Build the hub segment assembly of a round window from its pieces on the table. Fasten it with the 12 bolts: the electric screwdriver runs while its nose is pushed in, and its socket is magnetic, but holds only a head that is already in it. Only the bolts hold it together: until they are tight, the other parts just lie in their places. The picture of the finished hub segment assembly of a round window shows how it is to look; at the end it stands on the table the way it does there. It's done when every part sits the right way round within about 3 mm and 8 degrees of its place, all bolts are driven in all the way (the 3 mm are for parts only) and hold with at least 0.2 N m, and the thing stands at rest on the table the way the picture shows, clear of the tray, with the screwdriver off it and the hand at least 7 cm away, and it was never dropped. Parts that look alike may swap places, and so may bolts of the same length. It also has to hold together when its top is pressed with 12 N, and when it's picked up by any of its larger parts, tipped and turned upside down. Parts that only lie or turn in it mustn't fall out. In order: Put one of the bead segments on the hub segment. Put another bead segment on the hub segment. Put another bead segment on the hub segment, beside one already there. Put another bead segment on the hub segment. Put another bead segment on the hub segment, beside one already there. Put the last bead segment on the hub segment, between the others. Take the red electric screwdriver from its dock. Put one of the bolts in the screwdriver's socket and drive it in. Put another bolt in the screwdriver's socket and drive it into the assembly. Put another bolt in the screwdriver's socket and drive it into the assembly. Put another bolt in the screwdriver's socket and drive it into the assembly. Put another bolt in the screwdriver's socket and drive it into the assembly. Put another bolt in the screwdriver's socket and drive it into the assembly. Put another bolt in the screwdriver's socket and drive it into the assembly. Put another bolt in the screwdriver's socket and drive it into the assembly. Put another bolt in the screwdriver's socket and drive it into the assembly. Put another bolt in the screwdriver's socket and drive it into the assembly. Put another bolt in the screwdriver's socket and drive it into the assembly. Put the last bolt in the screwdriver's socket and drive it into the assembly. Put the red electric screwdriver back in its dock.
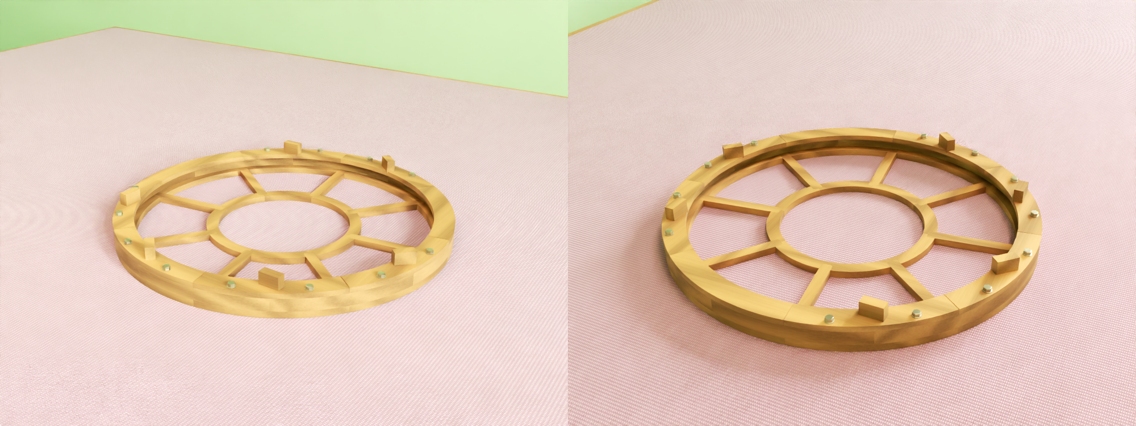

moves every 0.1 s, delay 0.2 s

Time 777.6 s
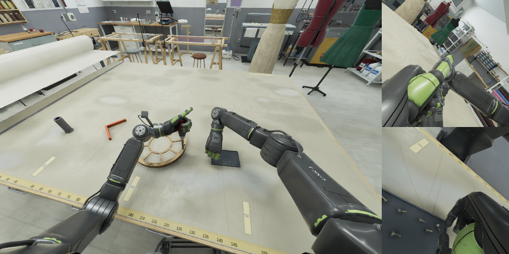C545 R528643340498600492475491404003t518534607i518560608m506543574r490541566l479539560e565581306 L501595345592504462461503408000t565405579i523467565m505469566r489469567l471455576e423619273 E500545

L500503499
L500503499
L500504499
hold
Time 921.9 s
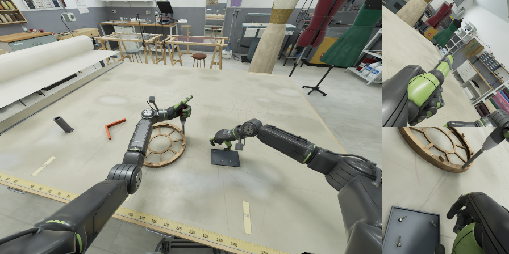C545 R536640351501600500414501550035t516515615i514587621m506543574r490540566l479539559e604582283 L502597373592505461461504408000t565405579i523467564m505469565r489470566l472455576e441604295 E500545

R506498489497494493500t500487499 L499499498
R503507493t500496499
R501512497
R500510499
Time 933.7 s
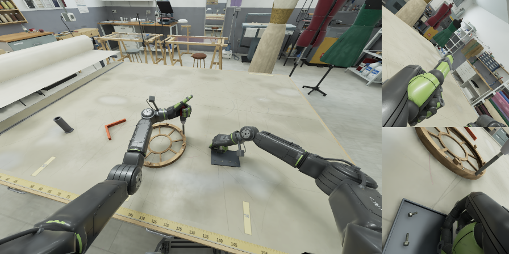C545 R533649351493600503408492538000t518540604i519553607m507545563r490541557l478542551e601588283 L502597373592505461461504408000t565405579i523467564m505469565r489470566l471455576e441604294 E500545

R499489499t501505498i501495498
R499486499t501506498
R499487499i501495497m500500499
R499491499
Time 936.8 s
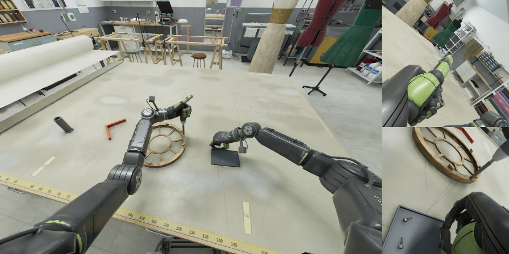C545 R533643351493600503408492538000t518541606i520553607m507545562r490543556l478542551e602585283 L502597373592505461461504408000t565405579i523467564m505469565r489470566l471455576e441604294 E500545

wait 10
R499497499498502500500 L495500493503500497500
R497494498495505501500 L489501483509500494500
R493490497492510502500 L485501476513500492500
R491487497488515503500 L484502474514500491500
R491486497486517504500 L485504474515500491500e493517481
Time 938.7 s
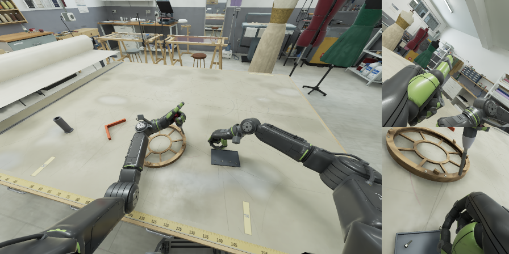C545 R528637349483597483422498563000t518541606i520553607m507545562r490543556l478542551e602582285 L493598359593500462465537414000t565405579i523467564m505469565r489470566l471455576e438615282 E500545

R492486496488517509500 L492493487e491504492
R492486496489517510500 L494480491499501499500e483502495
R492487494489517510500 L496469492495502499500m500496493e476499497
R492489493489517511500 L500462494490503499500e473496500
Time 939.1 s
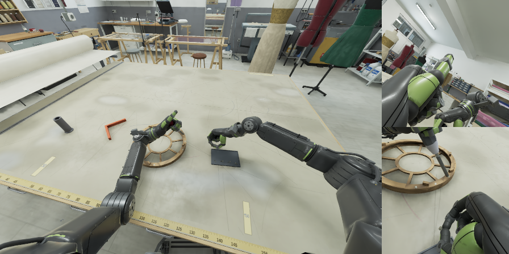C545 R524630347463588470444505583000t519541606i520553607m507545562r490543556l478542551e604581283 L488599350592496462469553421000t565405579i523467564m505469565r489470565l471455576e433619276 E500545

R490490492490518512500 L506458498484503500500
R490491491491518513500 L510456502481504500500r500497494
R490491491492517513500 L511455504480504499500
R489493491493517513500 L510456504480504500500
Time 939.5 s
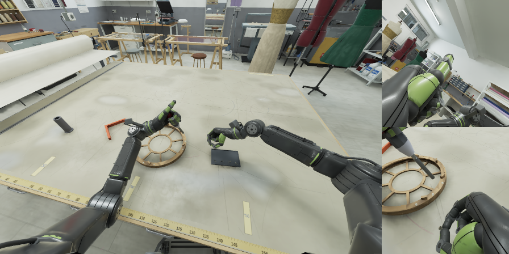C545 R520625344443576470464510593000t519541606i520553607m507545562r490543556l478542551e607581280 L489585349591490459466540415000t565405579i523467564m505469565r489470565l471455576e426618276 E500545

R488495490493518514500 L509457503480504500500
R487496489494518514500 L509456502479504500500
R486497489495517515500 L509456502479504501500
R485498488496517516500 L508460502482503501500
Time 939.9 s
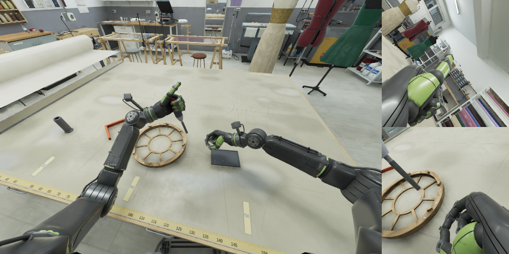C545 R515622341422559480488516598000t519541606i520553607m507545562r490543556l478542551e610584274 L494565351588476459460512409000t565405579i523467564m505469565r489470565l471455575e421612283 E500545

R485499488496517515500 L506469501486502501500
R484499488497518515500 L504479500491501501500
R484498488499518516500 L501490499
R487499490499516514500 L499497499
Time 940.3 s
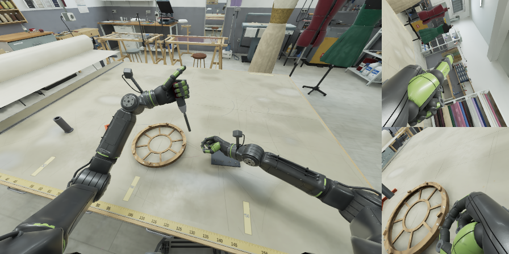C545 R508621337408539499509522597000t519541606i520553607m507545562r490543556l478542551e608596264 L498548352586466462456487411000t565405579i523467564m505469565r489470565l471455575e415602291 E500545

R491500492500513510500 L499499499500500500500
R494500495500508506500t500505497
R497499497500503503500
R499499499500501501500
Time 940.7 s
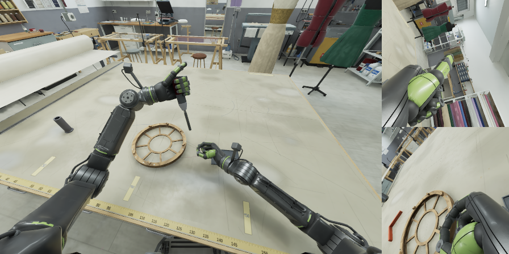C545 R503620334404520521526527593000t519541606i520553607m507545562r490543556l478542551e595616248 L498546352586466463456484412000t565405579i523467564m505469565r489470565l471455575e415601292 E500545

Rt500505498
R500499499
hold
hold
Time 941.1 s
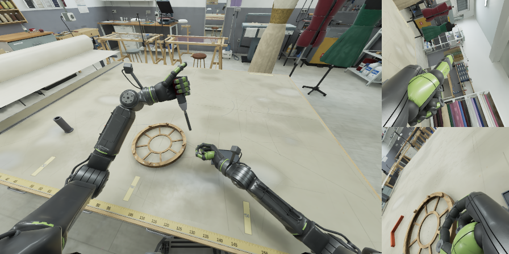C545 R502620333404517524528528592000t519541606i520553607m507545562r490543556l478542551e592618245 L498546353586465463456484412000t565405579i523467564m505469565r489470565l471455575e415601292 E500545

hold
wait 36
R499498499
R497488503501502498500
R494477507502504495500
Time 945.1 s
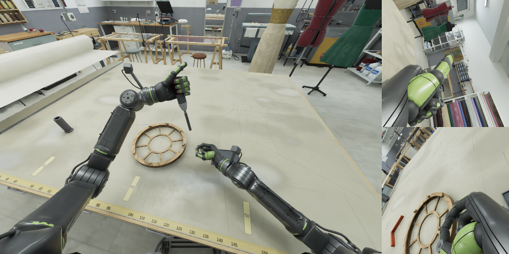C545 R502620333404517524528528592000t519541606i520553607m507545562r490543556l478542551e592618245 L498546353586465463456484412000t565405579i523467564m505469565r489470565l471455575e415601292 E500545

R492472509503504494500
R492471509503504495500e485502521
R492470509502504495500t499505498
R493472508502504495500
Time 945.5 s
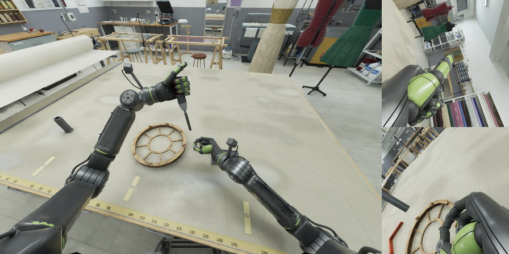C545 R500611337407523529534523591000t519541606i520553607m507545562r490543556l478542551e588620249 L498546353586465463456484412000t565405579i523467564m505469565r489470565l471455575e415601292 E500545

R495482505501503497500
Rt500505497
hold
hold
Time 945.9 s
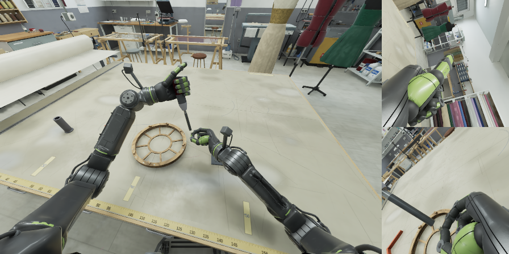C545 R497602340410527535540519589000t518541606i520553607m507545562r490543556l478542551e582621258 L498546352586465463455484412000t565405579i523467564m505469565r489470565l471455575e415601292 E500545

hold
R500499499
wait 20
R500497499
R499496500
R498494501
R499494501
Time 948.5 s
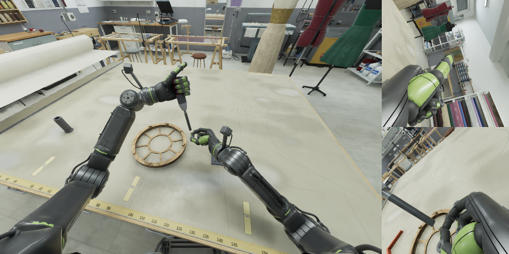C545 R497602340410527535540519589000t518541606i520553607m507545562r490543556l478542551e581621258 L498546352586465463455484412000t565405579i523467564m505469565r489470565l471455575e415601292 E500545

R499494501
R499494501
R499496500
R500498498
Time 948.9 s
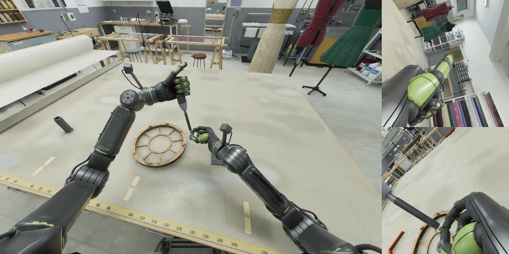C545 R497600341410527534540519589000t518541606i520553607m507545562r490543556l478542551e580620260 L498546352586465463455484412000t565405579i523467564m505469565r489470565l471455575e415601292 E500545

hold
R501499499
R501499500
R500500501
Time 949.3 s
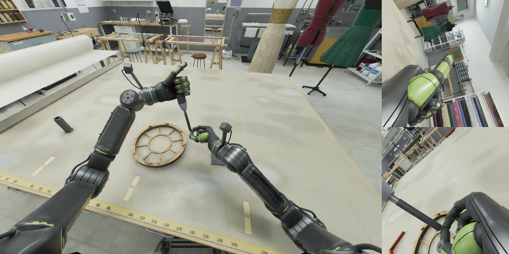C545 R496599341410527534540519589000t518541606i520553607m507545562r490543556l478542551e580620260 L498546352586465463455483412000t565405579i523467564m505469565r489470565l471455575e415601292 E500545

R499500500
R498499498
R499498498
R500497498
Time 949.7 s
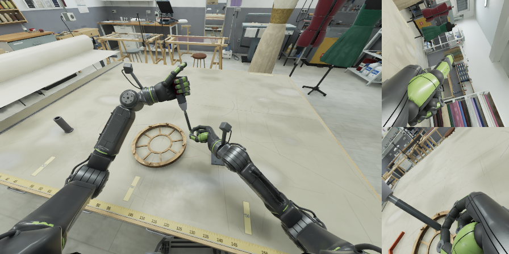C545 R496599342410527535540519589000t518541606i520553607m507545562r490543556l478542551e580620260 L498546352586465463456484412000t565405579i523467564m505469565r489470565l471455575e415601292 E500545

R501497499
hold
R500498500
hold
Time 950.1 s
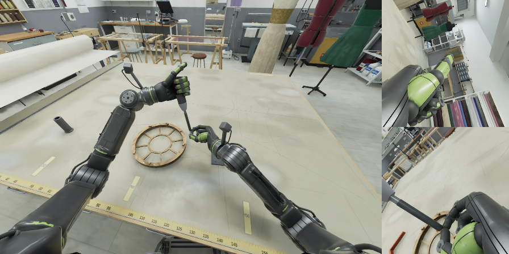C545 R496599342410527534540519589000t518541606i520553607m507545562r490543556l478542551e580620261 L498546352586465463455483412000t565405579i523467564m505469565r489470565l471455575e415601292 E500545

hold
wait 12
Rt502505498
R500499499
Rt500502499i500497498
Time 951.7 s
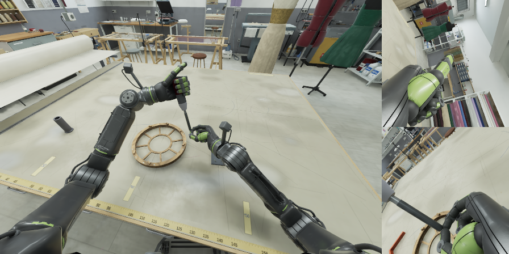C545 R496599342410527535540519589000t518541606i520553607m507545562r490543556l478542551e580620261 L498546352586466463455484412000t565405579i523467564m505469565r489470565l471455575e415601292 E500545

Rt499500500i500501500
Rt500497500i500503500
Rt500495500i500505500
Rt500493500i499507500m500499504r500498502l500499501
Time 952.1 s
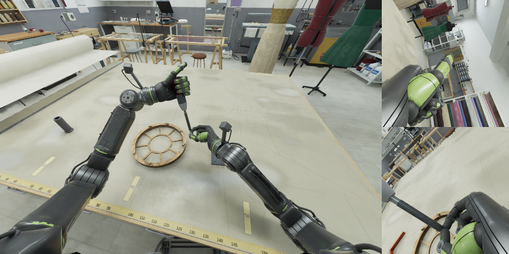C545 R496599342410527535540519589000t518540606i519554607m507545562r490543556l478542551e580620261 L498547352586466463455483412000t565405579i523467564m505469565r489470565l471455575e415601292 E500545

Ri499505500m500498507r500499504l501498505
Rm500498508l500499503
Rm500500506r500499506l501498504
R505500496m499501505l501498503
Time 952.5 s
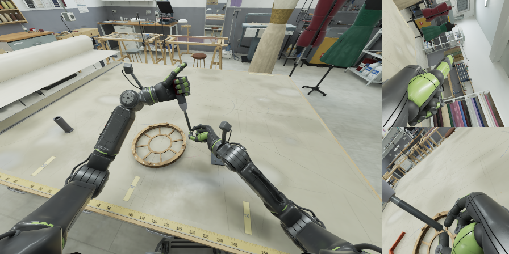C545 R496598342410527535540519589003t518534606i519560607m507543567r490541559l479540554e580620261 L498547352586465463455484412000t565405579i523467564m505469565r489470565l471455575e415601292 E500545

R512500493r500499505
R517500492r500500502l500500502
R517500491m500500501r500500502e520493491
R512500493
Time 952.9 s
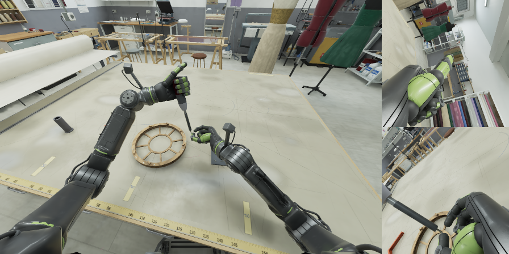C545 R500599340410527535540519589004t518533606i518561607m506544573r490540565l479538558e582620259 L498546352586465463455484412000t565405579i523467564m505469565r489470565l471455575e415601292 E500545

Rl500500501
hold
hold
hold
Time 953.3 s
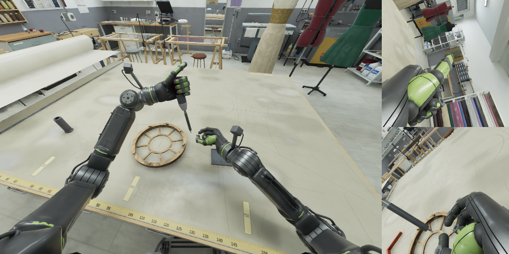C545 R504599338410527535540519589004t518533606i518561607m506543574r490540566l479539559e588618256 L498546352586465463456484412000t565405579i523467564m505469565r489470565l471455575e415601292 E500545

hold
hold
hold
hold
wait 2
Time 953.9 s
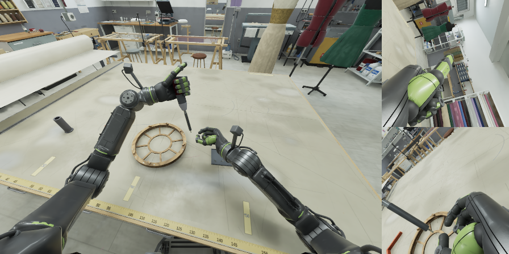C545 R503599338410527534540519589004t518533606i518561607m506543574r490540566l479539559e588618256 L498546352586465463455484412000t565405579i523467564m505469565r489470565l471455575e415601292 E500545

hold
hold
hold
hold
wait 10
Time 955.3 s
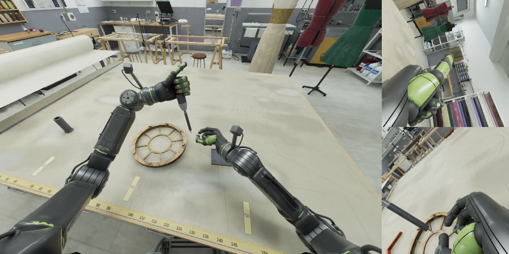C545 R503599338410527534540519589004t518533606i518561607m506543574r490540566l479539559e588618256 L498546352586465463456484412000t565405579i523467564m505469565r489470565l471455575e415601292 E500545

hold
hold
hold
hold
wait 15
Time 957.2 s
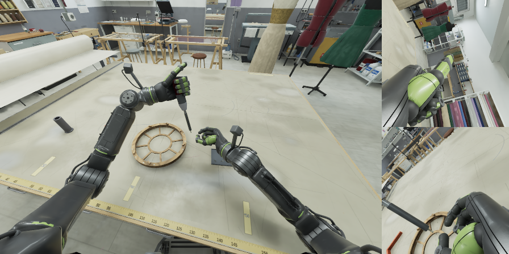C545 R503599338410527534540519589004t518533606i518561607m506543574r490540566l479539559e588618256 L498546352586465463456484412000t565405579i523467564m505469565r489470565l471455575e415601292 E500545

hold
hold
hold
hold
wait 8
